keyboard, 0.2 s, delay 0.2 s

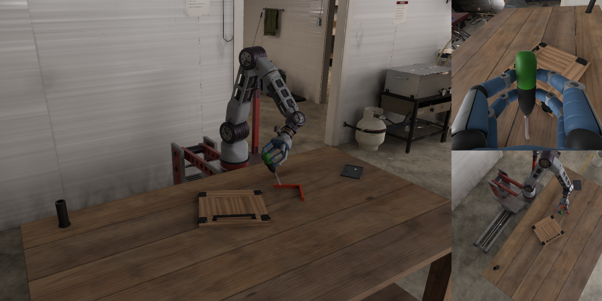R 191 692 1548, -53 52 -67, -74 9 66, 24, tips 18 -20 146, 18 20 146, -18 20 145, -18 -20 145. Base. Camera 881, 0 38 92, 100 0 0

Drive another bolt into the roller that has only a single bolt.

> a34 r4 s19 k2 e3 j3 x15
